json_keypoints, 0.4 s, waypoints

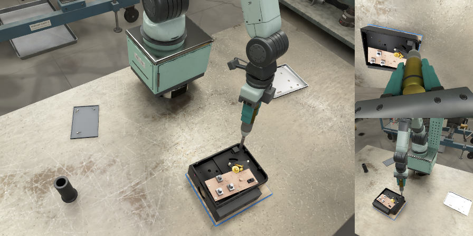R 421 -4 233, 15 1 -99, -26 96 -3, 33. Camera 662 -489 829, -46 40 -80, 57 82 8
{"arm": {"points": [403.4, -5.7, 351.7, 428.2, -29.6, 233.8, 414.4, 21.2, 232.3]}}

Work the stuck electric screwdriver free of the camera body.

{"arm": {"points": [401.8, -6.8, 350.9, 421.6, -14.0, 232.4, 416.4, 5.3, 232.0]}}
